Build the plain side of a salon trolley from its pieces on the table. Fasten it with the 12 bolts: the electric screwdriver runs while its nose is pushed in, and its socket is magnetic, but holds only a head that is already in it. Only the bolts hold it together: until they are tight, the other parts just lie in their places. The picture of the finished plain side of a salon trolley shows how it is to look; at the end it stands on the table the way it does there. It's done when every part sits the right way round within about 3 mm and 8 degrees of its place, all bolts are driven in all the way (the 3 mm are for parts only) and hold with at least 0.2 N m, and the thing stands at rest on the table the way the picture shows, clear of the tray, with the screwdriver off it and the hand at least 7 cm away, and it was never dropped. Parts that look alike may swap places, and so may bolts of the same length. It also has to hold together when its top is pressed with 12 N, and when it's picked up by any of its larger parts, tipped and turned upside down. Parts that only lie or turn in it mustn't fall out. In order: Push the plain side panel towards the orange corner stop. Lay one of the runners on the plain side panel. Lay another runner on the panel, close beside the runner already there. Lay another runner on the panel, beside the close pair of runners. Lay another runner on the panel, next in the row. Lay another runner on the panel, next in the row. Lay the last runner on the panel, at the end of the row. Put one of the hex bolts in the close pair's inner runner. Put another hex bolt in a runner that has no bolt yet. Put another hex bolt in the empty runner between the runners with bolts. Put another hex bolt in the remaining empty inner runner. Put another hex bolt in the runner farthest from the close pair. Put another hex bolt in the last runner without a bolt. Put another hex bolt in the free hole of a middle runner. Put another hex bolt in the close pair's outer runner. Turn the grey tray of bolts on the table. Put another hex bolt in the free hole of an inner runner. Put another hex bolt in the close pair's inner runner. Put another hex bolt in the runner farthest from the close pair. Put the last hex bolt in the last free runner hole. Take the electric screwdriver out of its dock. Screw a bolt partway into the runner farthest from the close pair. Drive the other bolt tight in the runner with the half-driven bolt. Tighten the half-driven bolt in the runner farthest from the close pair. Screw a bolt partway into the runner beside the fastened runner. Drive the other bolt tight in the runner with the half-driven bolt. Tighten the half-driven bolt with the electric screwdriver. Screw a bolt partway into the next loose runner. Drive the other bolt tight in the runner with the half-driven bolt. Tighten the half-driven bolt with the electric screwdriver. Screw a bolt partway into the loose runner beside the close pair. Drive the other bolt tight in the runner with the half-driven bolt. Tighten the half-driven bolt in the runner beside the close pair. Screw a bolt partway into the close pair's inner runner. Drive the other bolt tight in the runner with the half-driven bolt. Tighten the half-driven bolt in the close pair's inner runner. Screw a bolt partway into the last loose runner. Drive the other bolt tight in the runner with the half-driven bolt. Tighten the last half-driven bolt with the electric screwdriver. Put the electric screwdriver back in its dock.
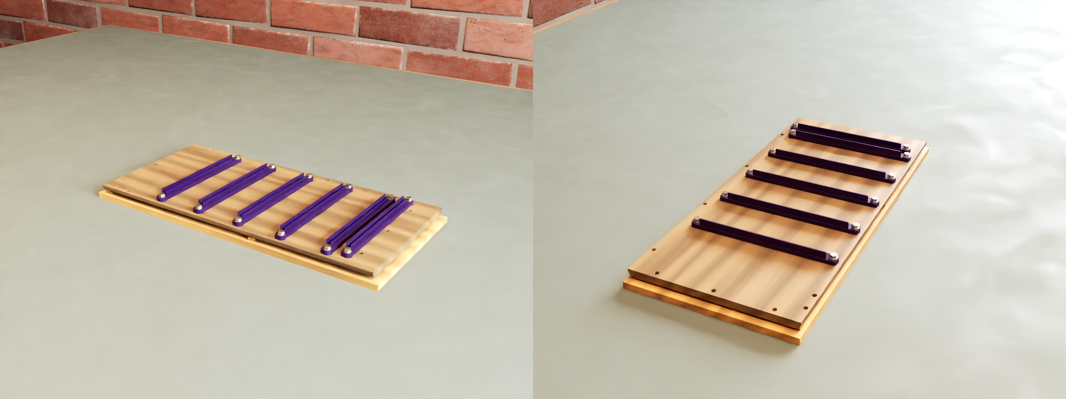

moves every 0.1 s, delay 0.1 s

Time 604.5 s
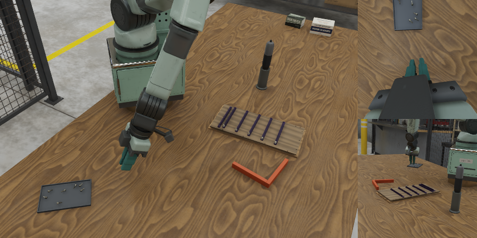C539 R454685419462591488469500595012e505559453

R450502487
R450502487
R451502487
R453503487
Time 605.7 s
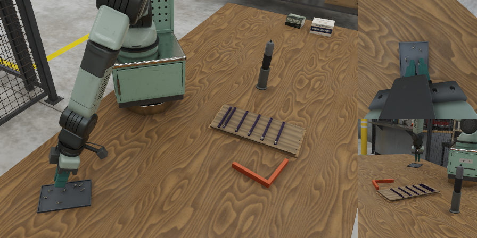C539 R411689407461591487469500595012e466564437

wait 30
R500500500499500502500
R500501500498500505500
R500502500497500510500
R500502500495500513500
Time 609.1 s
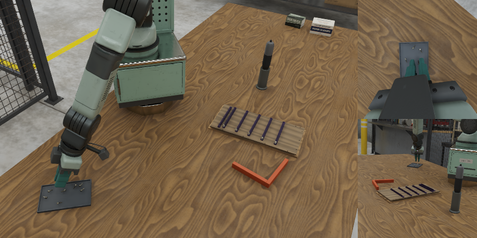C539 R411689407457589486469500595012e469565437

R500503500494499516500
R499503500494499517500
R500504500494499517500
R501505500494499517500
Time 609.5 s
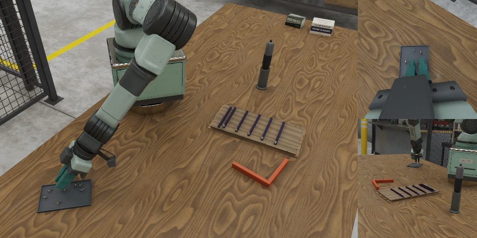C539 R411691407436573478467500595012e498585438

R501508500495499516500
R501510499496499513500
R500511500497500507500
R500509501
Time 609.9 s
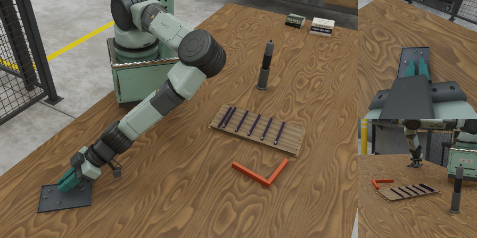C539 R411694407424559473467500594012e514607444

R500505500
R500502499500500500488
hold
hold
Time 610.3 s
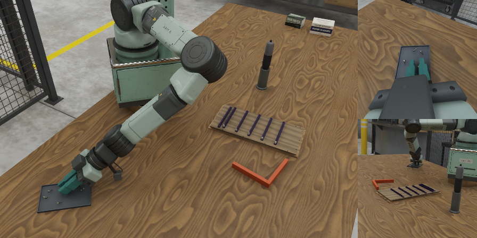C539 R411696407424559473467501594006e514609444

R500500501
hold
hold
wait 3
Re496494497
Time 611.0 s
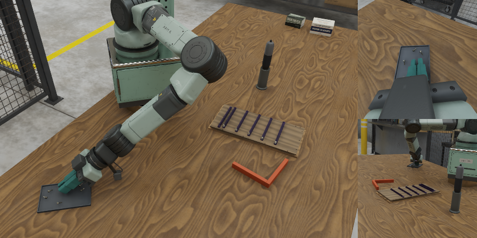C539 R411696407424559473467500594006e514609444

hold
R500500500
hold
hold
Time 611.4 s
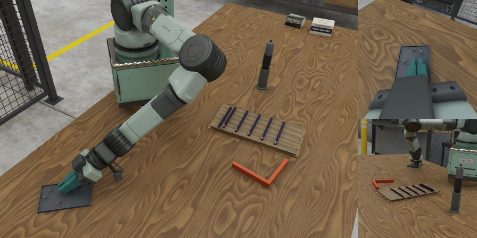C539 R411696407424559473467500594006e513607444

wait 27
R500497500
R501492500
R509489503501500499500
R522488507503499497500
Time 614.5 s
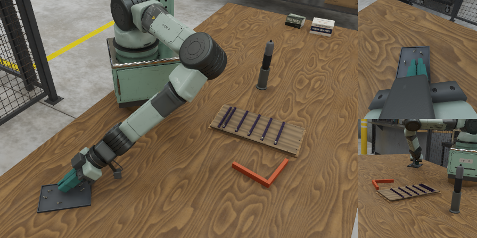C539 R412693408424560473467500594006e514604444

R535489512505499495500
R544491515507499493500
R547493518508498492500
R547494520508498491500
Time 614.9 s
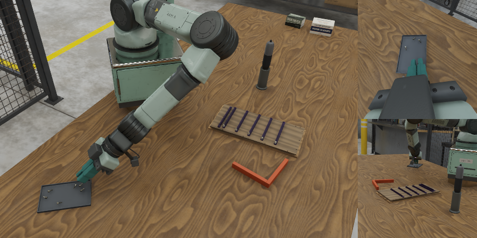C539 R427689413430567477465496593006e520594450

R547496522508498491500
R547496524508498491500
R546497525508498491500
R546498527508498490500
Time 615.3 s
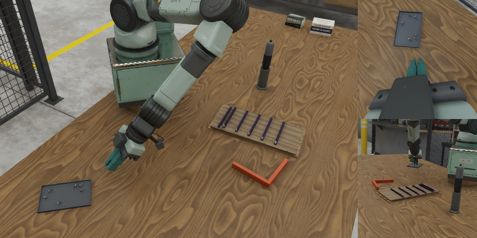C539 R448687422440578482460490591006e527580460

R545498528508497489500
R543498529508497489500
R544498531509497488500
R544499532510496488500
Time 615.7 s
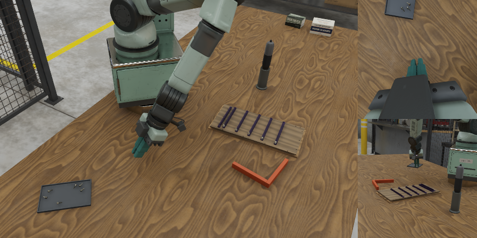C539 R467686435454588490454487588006e527567468

R543499533510496487500
R541499532510496486500
R540500531510495485500
R540501530509495484500
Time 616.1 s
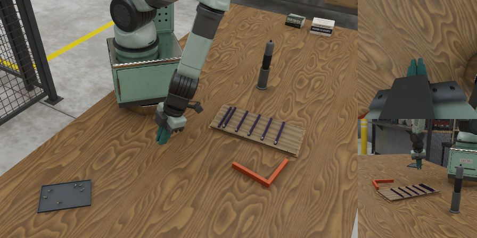C539 R486686449473596501446484583006e521554471

R538501527509496484500
R537501524509496485500
R537502522508495485500
R539503521508495484500
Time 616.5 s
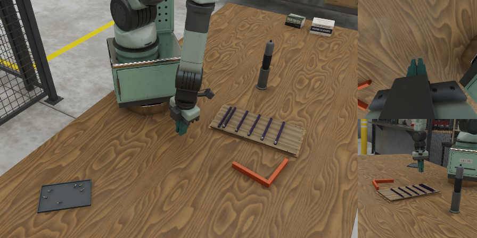C539 R504686461497599513436488575006e506547463

R541504519508495483500
R542505517508496483500
R542506516507496484500
R539507514505497487500
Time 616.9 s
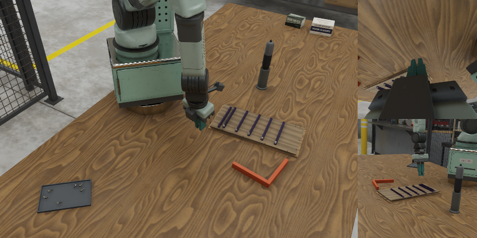C539 R522688469518595524428496570006e493553451

R530508511504498491500
R520509507
R509507503
R503503501
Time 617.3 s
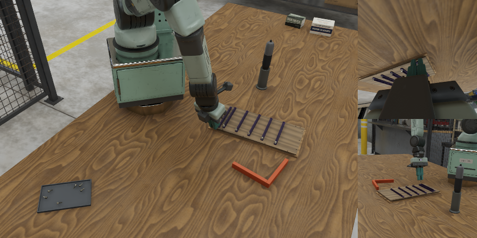C539 R531691473525593528427499568006e491559446

hold
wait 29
R501500501
R503501503
R504502505
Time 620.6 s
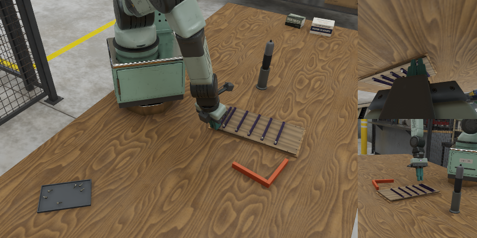C539 R532691473525593528427499568006e492560445

R504503505
R503503504
R502503502
hold
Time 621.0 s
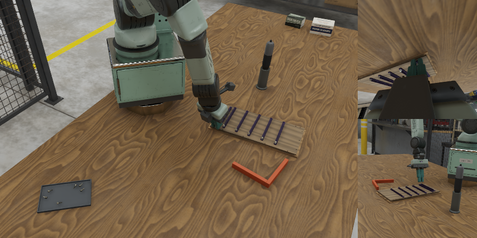C539 R533693475525593528427499568006e493562444

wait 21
R500501500
R500502500
R500502500
R500502500
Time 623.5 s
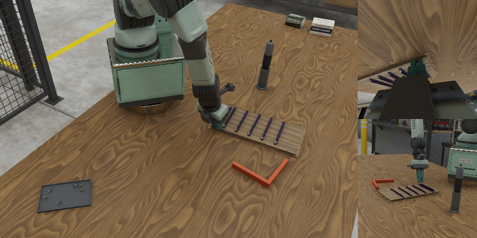C539 R533693475525593528427499568006e493563444

R500503500
R500503500
R500502500
R500502500
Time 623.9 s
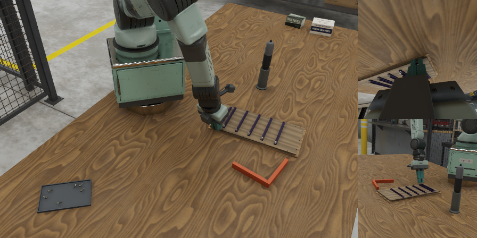C539 R533695475525593528427499568006e493564443

hold
R500501500
hold
hold
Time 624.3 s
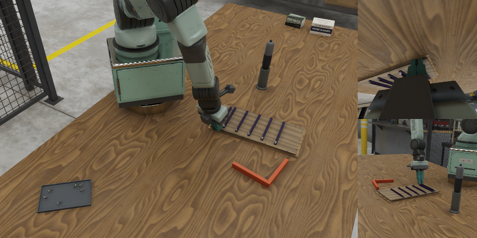C539 R533695475525593528427500568006e492565443

R500501501
hold
hold
hold
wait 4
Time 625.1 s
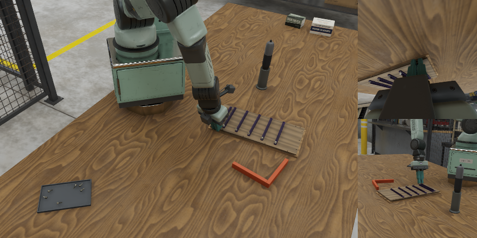C539 R533695475525593528427500568006e492565443

hold
R500501500
hold
R500500500
R500500500500500500514
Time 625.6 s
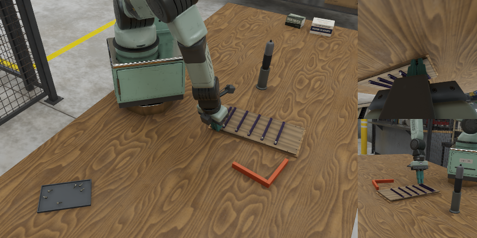C539 R533695475525593528427499568006e492565443

R500500500500500500506
hold
hold
hold
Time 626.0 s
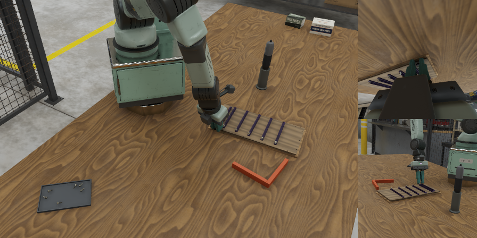C539 R533695475525593528427499568012e492565443

hold
hold
hold
hold
